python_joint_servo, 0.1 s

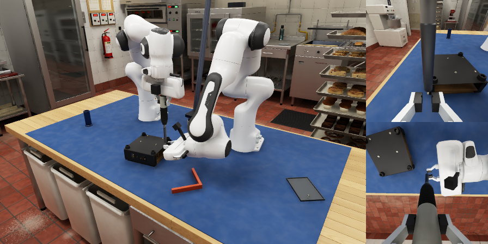R joints 27 31 34 77 -18 78 -119, 492 187 354, 1 -2 -100, 0 100 -2, 30. L joints -21 19 18 144 91 74 17, 490 198 150, 17 -97 -17, -98 -18 0, 13. Camera 1257 891 717, -72 -57 -40, -61 79 -3
right.servo_j([0.478, 0.539, 0.586, 1.340, -0.311, 1.356, -2.082])
right.gripper.move(0.030)
left.servo_j([-0.366, 0.331, 0.311, 2.518, 1.590, 1.285, 0.304])
left.gripper.move(0.013)

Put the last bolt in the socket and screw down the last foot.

right.servo_j([0.452, 0.499, 0.594, 1.379, -0.294, 1.352, -2.095])
right.gripper.move(0.000)
left.servo_j([-0.374, 0.330, 0.302, 2.519, 1.575, 1.292, 0.306])
